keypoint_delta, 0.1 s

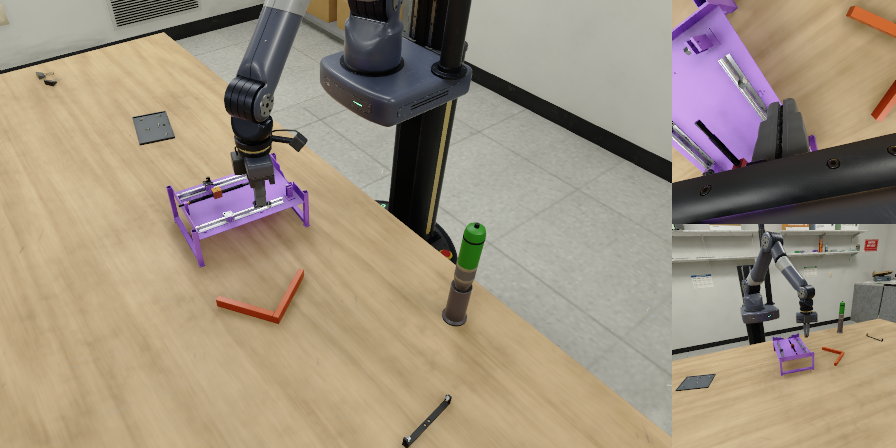R -147 705 852, 0 100 1, 30 0 -95, 2. Base. Camera 842, 1 67 74, 100 -1 0

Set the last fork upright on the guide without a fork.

R462508503499500496501500506
